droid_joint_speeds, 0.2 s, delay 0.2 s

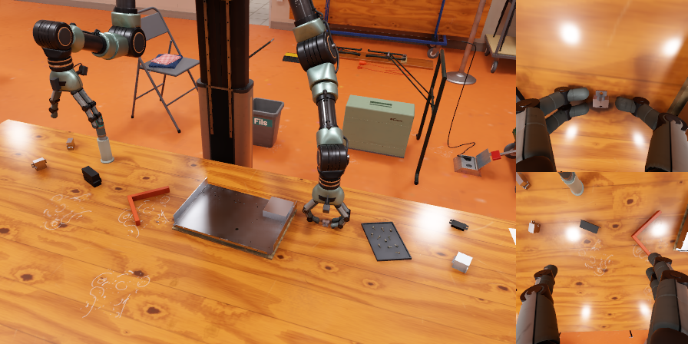R joints 6 0 109 0 -114 -90, 432 -237 273, 0 0 -100, 0 100 0, 126, tips 0 -75 146, 12 74 147, -12 74 147. L joints 2 27 48 31 -55 73, 331 496 1, -1 3 -100, 6 -100 -3, 33, tips 0 26 129, 12 -24 131, -12 -24 131. Torso joints 932. Base. Camera 1276 589 827, -78 -25 -57, -32 95 2

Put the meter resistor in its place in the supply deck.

[0.00, 0.00, 0.00, 0.00, 0.00, 0.00, 0.00, 0.000, 0.000, 0.000, 0.000, 0.000, 0.000, 0.000, 0.000, 0.000, 0.02, -0.01, -0.03, -0.01, 0.01, -0.01, 0.74, 0.000, 0.000, 0.000, 0.000, 0.000, 0.000, 0.000, 0.000, 0.000, 0.000, 0.000, 0.000, 0.00]
